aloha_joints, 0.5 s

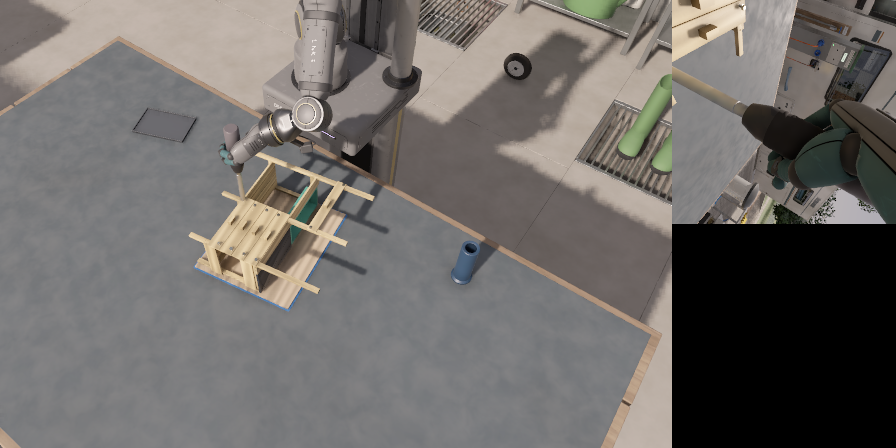R joints -53 18 -19 120 -69 64 56, 436 46 256, -5 -86 -51, 100 -1 -8, 0, tips 13 40 103, 17 46 103, 4 31 100. Torso joints 571. Base. Camera 972 724 1138, -48 -35 -81, -60 80 1
[-0.919, 0.306, -0.324, 2.088, -1.199, 1.126, 0.983, 0.00, 0.013, 0.040, 0.103, 0.017, 0.046, 0.103, 0.004, 0.031, 0.100, 0.571, 0.000, 0.000, 0.000]

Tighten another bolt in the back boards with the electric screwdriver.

[-0.917, 0.305, -0.323, 2.093, -1.196, 1.118, 0.983, 0.00, 0.017, 0.066, 0.088, 0.017, 0.028, 0.093, 0.005, 0.027, 0.097, 0.571, 0.000, 0.000, 0.000]
